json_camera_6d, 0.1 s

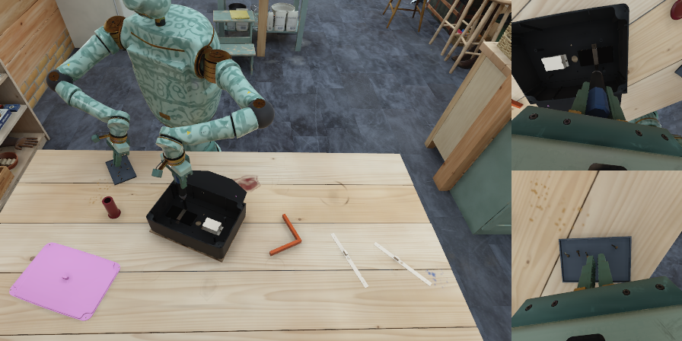R -602 -33 1367, -28 78 56, -67 -58 46, 7. L -269 41 1124, -4 65 76, -72 -54 42, 27. Base. Camera 1083, 4 -65 -76
{"right": {"position": [-0.602, -0.033, 1.367], "rotation": [-0.684, 0.246, -0.687, -0.672, -0.580, 0.461], "gripper": 0.007}, "left": {"position": [-0.269, 0.041, 1.124], "rotation": [-0.688, 0.530, -0.495, -0.724, -0.543, 0.425], "gripper": 0.027}, "base": [0.000, 0.000, 0.000]}

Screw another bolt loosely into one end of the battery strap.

{"right": {"position": [-0.602, -0.033, 1.367], "rotation": [-0.684, 0.246, -0.687, -0.672, -0.580, 0.461], "gripper": 0.009}, "left": {"position": [-0.270, 0.042, 1.125], "rotation": [-0.688, 0.530, -0.495, -0.724, -0.543, 0.425], "gripper": 0.000}, "base": [0.000, 0.000, 0.000]}
